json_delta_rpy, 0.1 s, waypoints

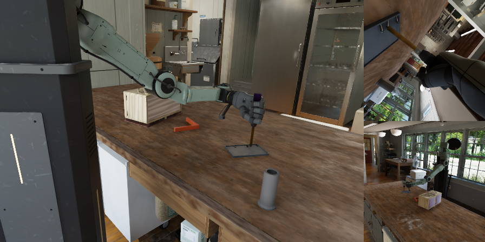R 221 -613 159, -99 17 -3, -16 -99 -5, 0, tips 44 76 123, 27 50 77, 7 48 77, -13 45 71. Base. Camera -622 -312 425, 95 -3 -32, -3 -100 2

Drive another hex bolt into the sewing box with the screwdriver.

{"arm": {"position": {"x": -0.7, "y": 0.7, "z": -3.1}, "rotation": {"roll": -0.1, "pitch": -0.5, "yaw": -0.2}, "thumb": {"thumb_x": -1.0, "thumb_y": 3.0, "thumb_z": -2.4}, "index": {"index_x": 0.9, "index_y": 6.8, "index_z": -5.9}, "middle": {"middle_x": -0.3, "middle_y": 4.0, "middle_z": -2.1}, "ring": {"ring_x": -0.9, "ring_y": 1.0, "ring_z": -1.6}}}
